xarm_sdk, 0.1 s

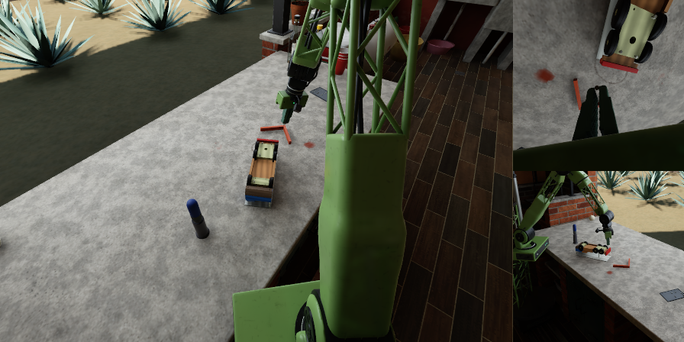R 779 -39 167, 4 16 -99, -23 96 15, 6. Base. Head -8 48. Camera 18 184 740, 66 -9 -74, -14 -99 0
arm.set_servo_cartesian([779.4, -39.5, 166.8, 171.4, 4.4, -167.1])
arm.set_gripper_position(47)
base.move(0.0, 0.0, 0.0)
head.move(-7.9, 48.0)

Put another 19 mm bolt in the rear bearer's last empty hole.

arm.set_servo_cartesian([738.6, -6.8, 160.9, 174.4, -6.5, -156.1])
arm.set_gripper_position(0)
head.move(-7.8, 48.0)
